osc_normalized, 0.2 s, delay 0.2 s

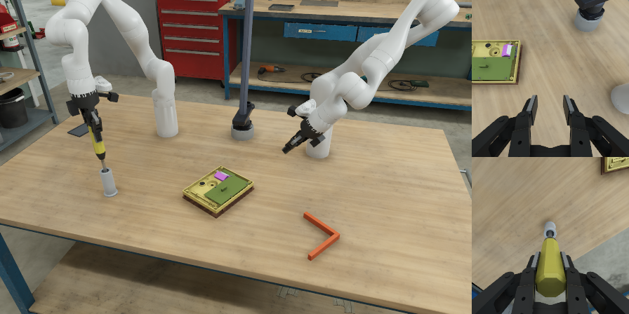R 506 -349 244, -1 2 -100, 61 80 1, 30. L 287 245 157, -25 -53 -81, -90 43 -1, 41. Camera 1350 345 812, -80 -22 -55, -26 96 -1

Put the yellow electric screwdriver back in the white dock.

[0.001, 0.002, -0.112, 0.000, 0.000, 0.000, 0.51, 0.000, 0.000, 0.000, 0.000, 0.000, 0.000, 0.06]
